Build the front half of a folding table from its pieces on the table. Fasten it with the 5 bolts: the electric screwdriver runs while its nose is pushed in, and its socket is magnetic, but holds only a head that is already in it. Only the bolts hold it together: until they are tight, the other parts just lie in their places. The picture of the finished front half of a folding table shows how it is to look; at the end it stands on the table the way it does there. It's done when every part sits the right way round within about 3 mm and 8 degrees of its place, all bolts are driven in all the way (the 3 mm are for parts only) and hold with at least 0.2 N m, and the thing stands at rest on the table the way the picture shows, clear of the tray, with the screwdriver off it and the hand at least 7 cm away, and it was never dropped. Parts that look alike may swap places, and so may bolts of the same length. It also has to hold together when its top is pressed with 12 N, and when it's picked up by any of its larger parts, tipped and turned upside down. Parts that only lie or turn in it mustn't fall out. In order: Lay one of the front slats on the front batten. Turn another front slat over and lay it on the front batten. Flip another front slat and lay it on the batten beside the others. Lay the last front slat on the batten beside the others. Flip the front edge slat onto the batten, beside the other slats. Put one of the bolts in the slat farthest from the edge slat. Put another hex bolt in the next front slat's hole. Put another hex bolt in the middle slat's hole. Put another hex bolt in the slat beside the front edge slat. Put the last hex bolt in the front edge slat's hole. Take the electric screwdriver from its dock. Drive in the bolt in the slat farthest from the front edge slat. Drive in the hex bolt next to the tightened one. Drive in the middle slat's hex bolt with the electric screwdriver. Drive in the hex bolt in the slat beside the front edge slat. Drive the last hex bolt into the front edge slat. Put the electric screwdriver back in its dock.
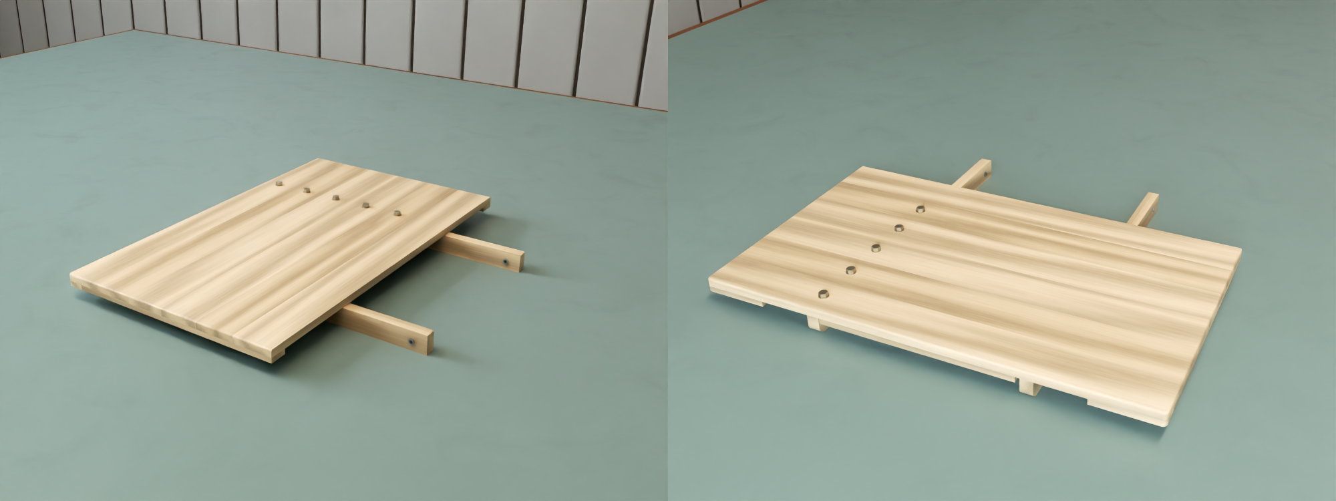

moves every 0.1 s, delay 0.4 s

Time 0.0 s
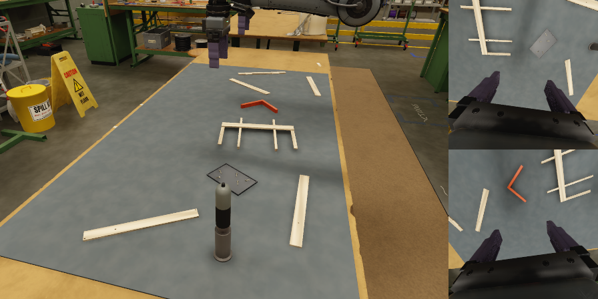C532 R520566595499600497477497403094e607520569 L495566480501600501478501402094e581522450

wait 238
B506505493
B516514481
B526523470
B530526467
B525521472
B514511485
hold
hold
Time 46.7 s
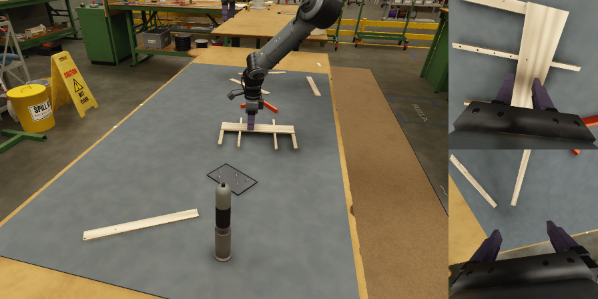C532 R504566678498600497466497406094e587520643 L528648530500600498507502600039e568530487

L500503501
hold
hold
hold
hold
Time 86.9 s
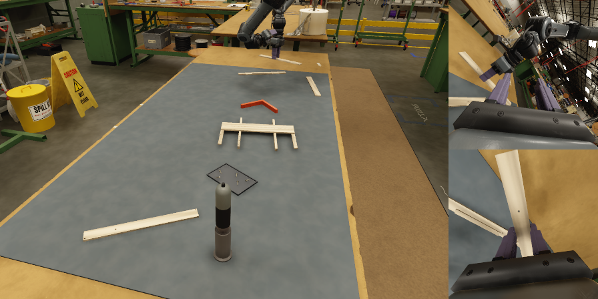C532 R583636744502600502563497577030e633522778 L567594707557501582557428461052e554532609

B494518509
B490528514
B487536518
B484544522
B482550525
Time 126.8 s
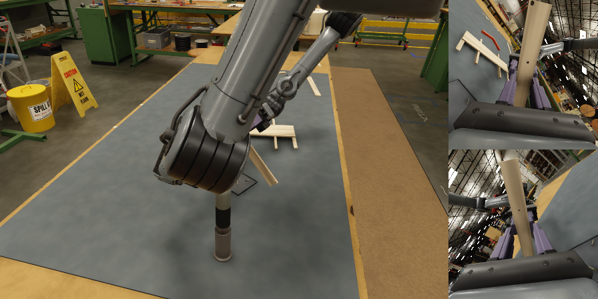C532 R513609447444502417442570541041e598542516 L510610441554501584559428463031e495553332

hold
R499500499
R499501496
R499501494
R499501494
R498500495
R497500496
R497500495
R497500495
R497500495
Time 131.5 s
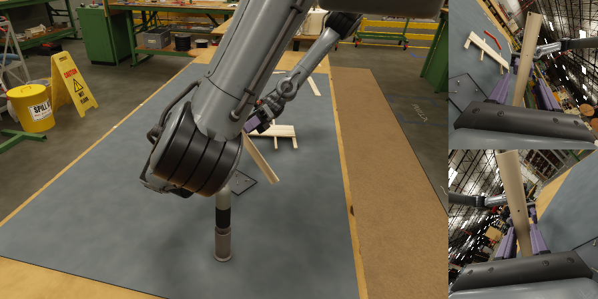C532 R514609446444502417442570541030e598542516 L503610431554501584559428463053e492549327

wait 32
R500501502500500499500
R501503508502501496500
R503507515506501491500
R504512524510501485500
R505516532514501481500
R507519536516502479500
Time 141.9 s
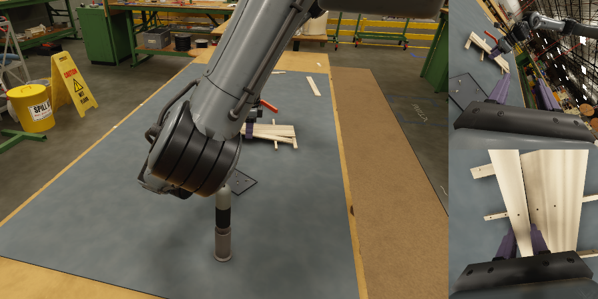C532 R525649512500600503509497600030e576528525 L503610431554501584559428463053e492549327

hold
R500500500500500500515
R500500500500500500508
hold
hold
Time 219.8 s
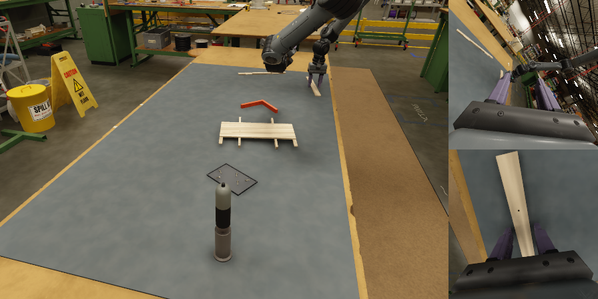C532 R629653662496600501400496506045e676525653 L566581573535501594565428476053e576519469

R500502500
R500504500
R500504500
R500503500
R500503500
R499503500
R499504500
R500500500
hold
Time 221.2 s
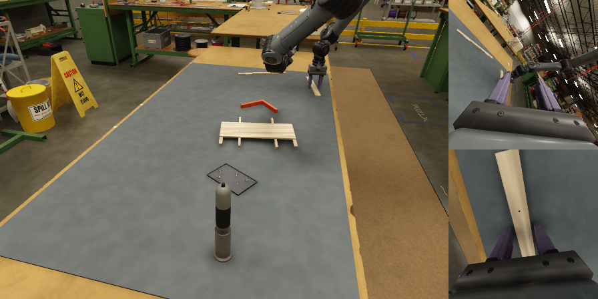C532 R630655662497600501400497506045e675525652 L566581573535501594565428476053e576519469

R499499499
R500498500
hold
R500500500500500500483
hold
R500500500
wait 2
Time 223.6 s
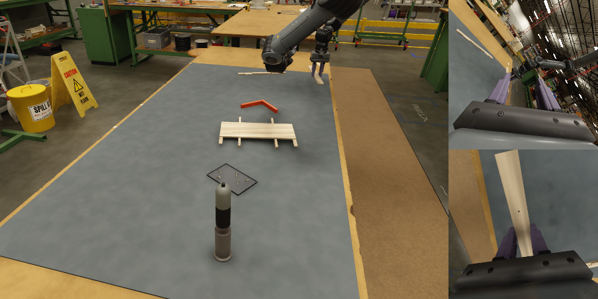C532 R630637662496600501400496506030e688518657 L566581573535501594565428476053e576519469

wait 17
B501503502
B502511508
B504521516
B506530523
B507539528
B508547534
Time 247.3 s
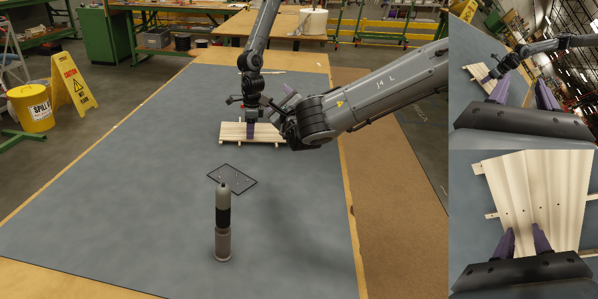C532 R526649513501600503504497600038e546518551 L537581444486501599569428510053e595519358

R469470514500524500500
R465471514500528500500e492486513
R464472514500529499500
R463472515500529499500
R465473516500528500500
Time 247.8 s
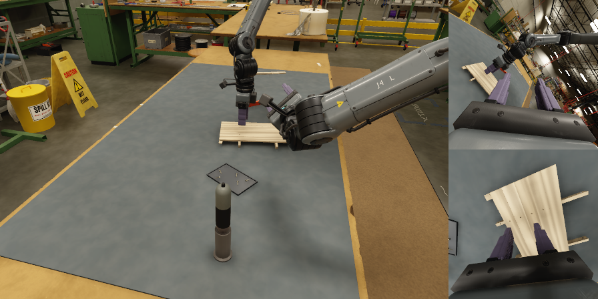C532 R515633518501600503531497595052e543510562 L537581445486501599569428510053e595519358

R466474516500528500500
R467474516500529500500
R470476514500527500500
R474479513500524500500
R480484509500518500500
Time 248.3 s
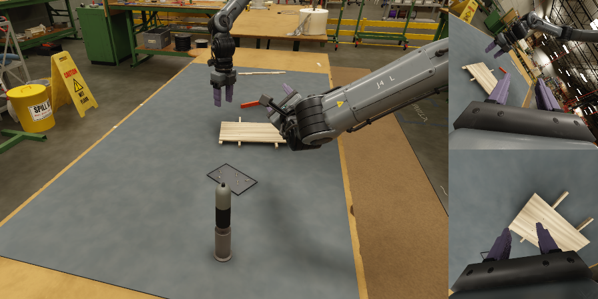C532 R497619525502600502573497568052e540505566 L537581445486501599569428510053e595520358

R488490506500511500500
R495495502
hold
hold
hold
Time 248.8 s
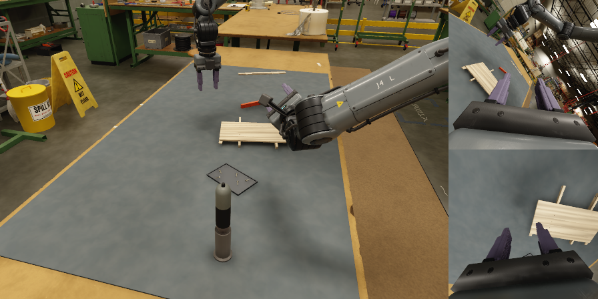C532 R482607532503600500596497529052e536501567 L537581445486501599569428510053e595520358

hold
B500499500
B499496499
B499491498
R500500501 B498486498
B498481497
B497476496
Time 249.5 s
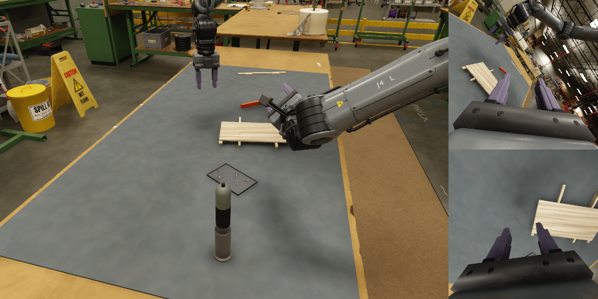C532 R482606533503600500596497528052e536500568 L537580445486501599569428510053e595520358

B496472495
B495468495
B495463494
B495459493
B494455492
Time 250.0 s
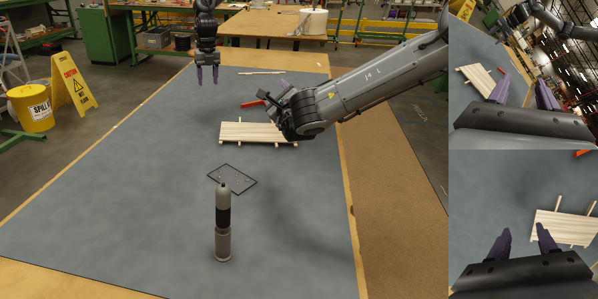C532 R483606544503600500596497527052e537500576 L537581456488501599569428509053e594520367

B493451492
B493448491
B493445491
B492442490
B491439490
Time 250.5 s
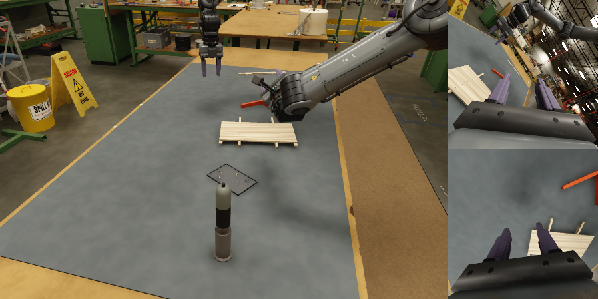C532 R486606574503600500597497524052e541500606 L537581484490501600569428507053e591520395

B491436489
B491434489
B491432489
B490431488
B490430488
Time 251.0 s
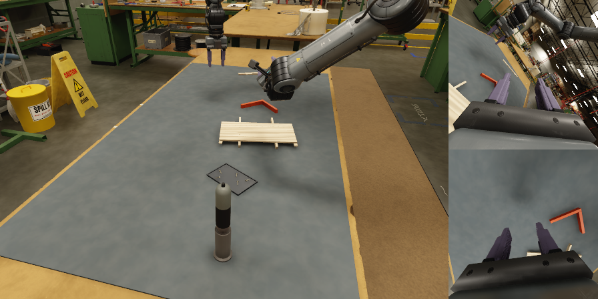C532 R491606612503600500598497520052e547500642 L538581520494501600569428504053e589520429

B490429488
B490428488
B490428488
B490429488
B490429488
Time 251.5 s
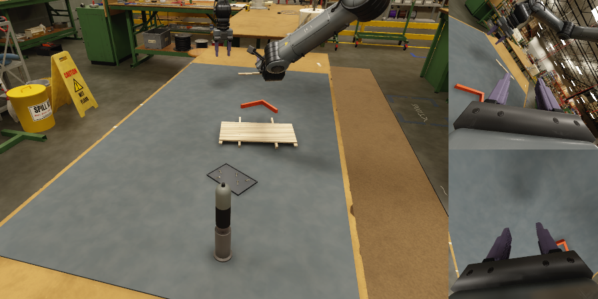C532 R498606657503600500599497516052e556500684 L542581563499501600569428501053e589520469

B490430488
B490430488
B489432489
B488434489
B489437489
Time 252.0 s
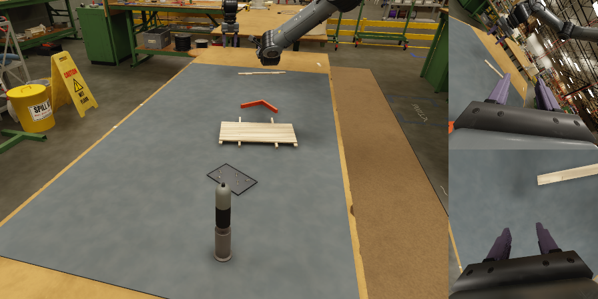C532 R508606703503600499599497511052e568500727 L547581607504501600569428498053e590520511

B490439489
B491441490
B492444491
B493447491
B493451492
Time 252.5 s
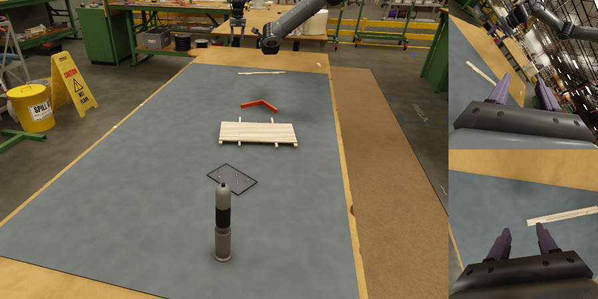C532 R520606744503600499600497507052e581500766 L555581646508501600569428495053e593520549

B493455492
B494458493
B495462494
B496467495
B496471495
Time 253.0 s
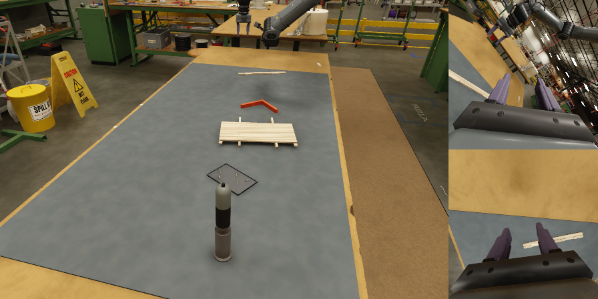C532 R531606776503600499600497504052e592500796 L562581677511501599569428493053e597520578

B497475496
B498480496
B498485497
B498490498
B499495499
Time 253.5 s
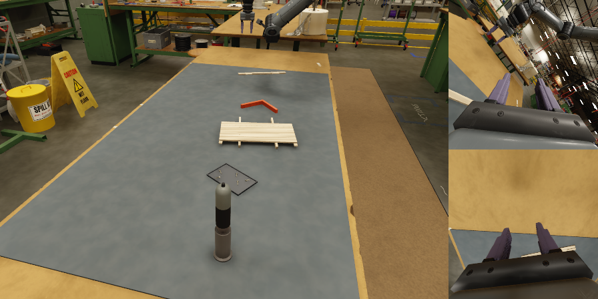C532 R537606796503600499600497501052e599500814 L567581696513501599569428491053e599520597

hold
hold
hold
hold
hold
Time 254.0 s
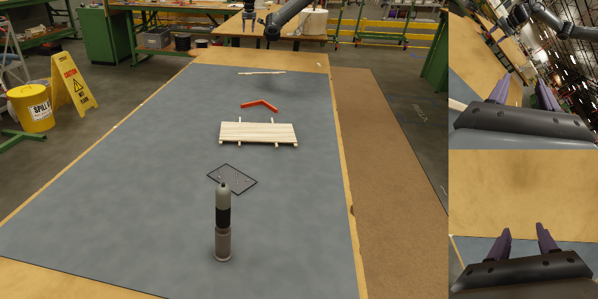C532 R539606801503600499600497501052e601500819 L568581702514501599569428491053e600520602

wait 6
R500503500 L500503500
R500508500e500508500 L500508500e500508500
R500515500e500517501 L500515500e501517499
R501521500e500523501 L501522500e501523498
R500526500e500527501 L500526500e501527499
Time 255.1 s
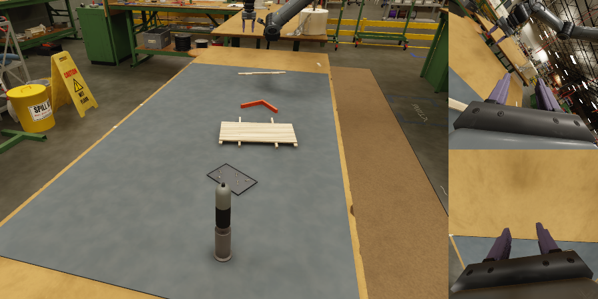C532 R539607801503600499600497501052e601501819 L568581701514501599569428491053e600520602

R500529500e500530501 L499529500e500531499
R500531499e500532502 L500531500e501534497
R500531500e499533504 L500531500e501536494
R500528500e499532507 L500529500e501536491
R499524500e498530509 L499524500e502535489
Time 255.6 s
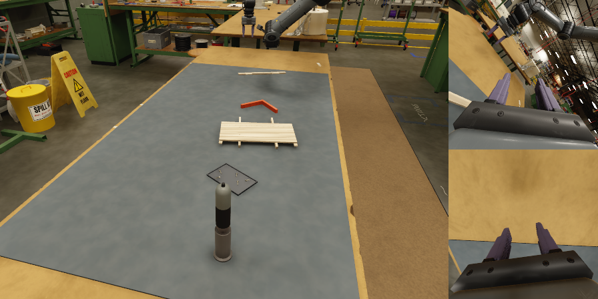C532 R539618801503600499600497501052e601513818 L568592701514501599569428491053e600532603

R499519500e498525510 L499519501e503531488
R500512500e498518511 L500513501e502525488
R500505500e498510509 Le502516489
hold
hold
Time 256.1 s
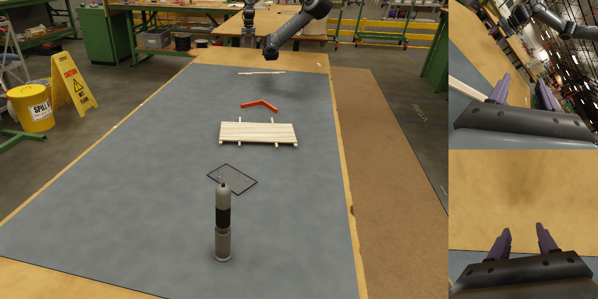C532 R539633801502600499600498501052e602527817 L568607701513501599569428492053e600545604

hold
hold
hold
hold
hold
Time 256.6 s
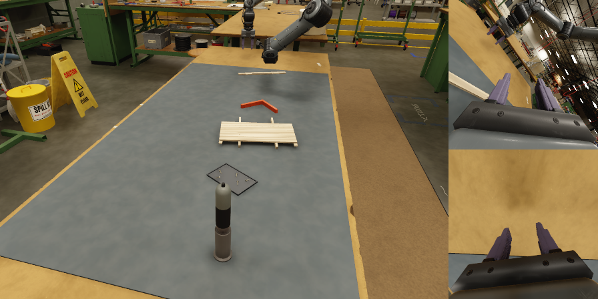C532 R539635801503600499600497501052e601529819 L568609701514501599569428491053e600549602

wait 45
B499501500
B495510503
B487523507
B480535510
B477541512
B479539511
B484529508
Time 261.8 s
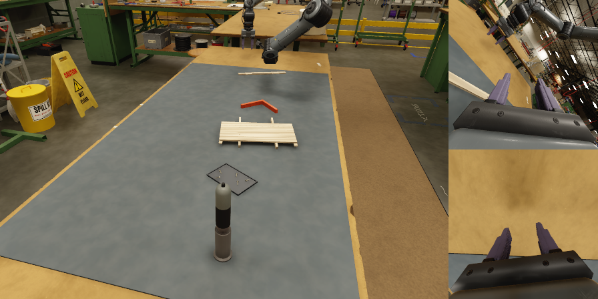C532 R540635799503600500600497501052e602529814 L569609699514500599569428491053e603549596

B491515504
hold
hold
hold
hold
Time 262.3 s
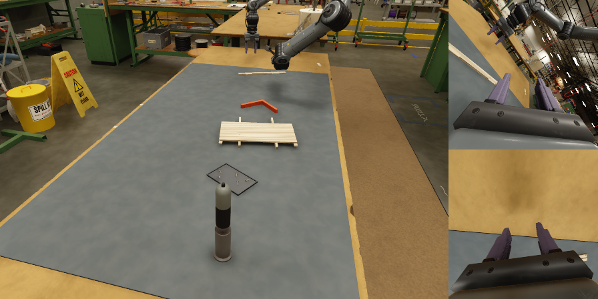C532 R545636772503600499600497505052e605530793 L578610674510501600569428494053e614549576

hold
hold
hold
hold
hold
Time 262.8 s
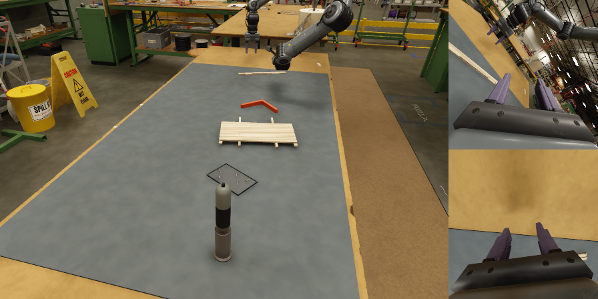C532 R544635773503600499600497505052e605530794 L578610675510501600569428494053e614549577

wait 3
R499500496500497500500
R497500490500491500500
R494500480500483500500
R491500469500474500500
R489501462500467500500
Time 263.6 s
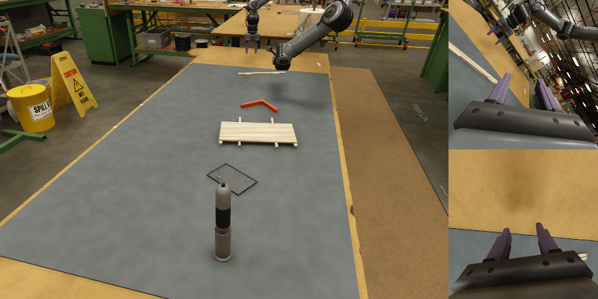C532 R544635772503600499600497507052e605530793 L578610675510501600569428494053e614549577

R488501458500463500500
R489501458500462500500
R490501458500463500500
R491501458500463500500
R491501458500462500500
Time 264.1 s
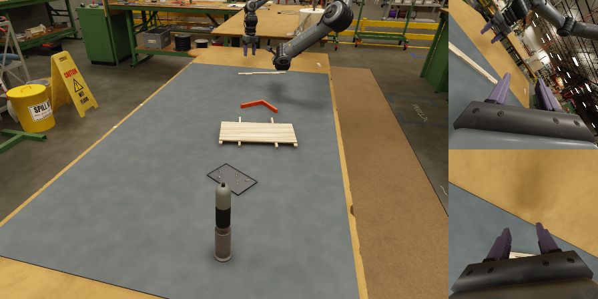C532 R540636755503600501582497557052e596529784 L578610675510501600569428494053e614549577

R492500460500463500500
R492498462500465500500
R493498468500471500500
R494498477500480500500
R496499487500488500500
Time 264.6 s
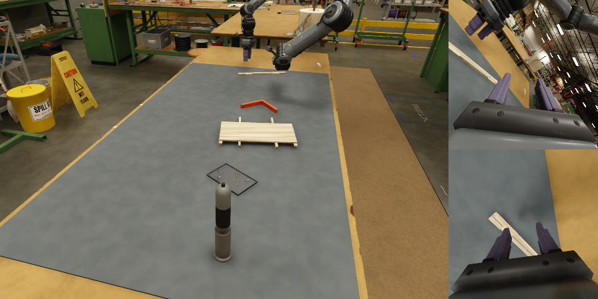C532 R535636731501600502524497597052e585528768 L578610675510501600569428494053e614549577

R498500495
hold
hold
hold
hold
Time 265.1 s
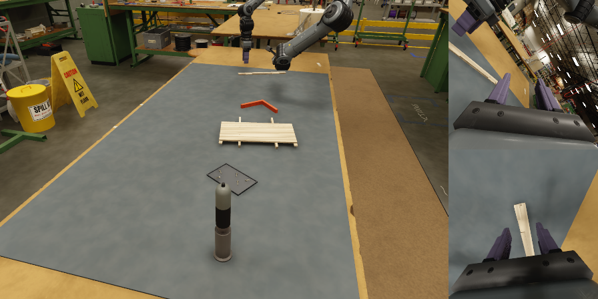C532 R532636720501600503489497599052e581526757 L578610675510501600569428494053e614549577

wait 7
R501500500500500500470
R506503500
R513506500
R524510500
R533513500
R538515499
R539516500
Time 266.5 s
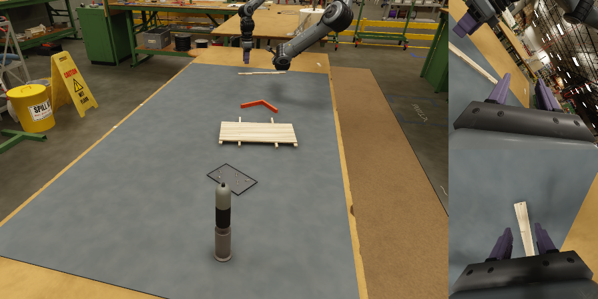C532 R535637720501600503490497599032e582527759 L577610675510501600569428494053e614549577

R540515501
R541514502
R536515501500499500500
R528516501
R515512500
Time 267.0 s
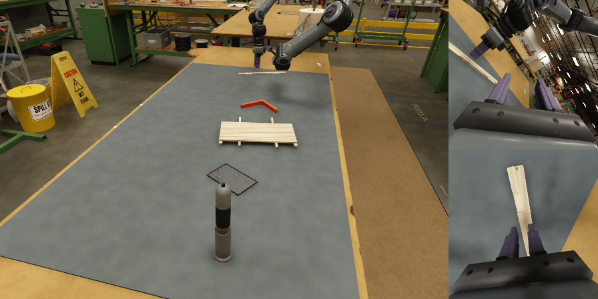C532 R555645721500600503490497599022e590533770 L578610675510501600569428494053e614549577

R506508501
R501504501
hold
hold
hold
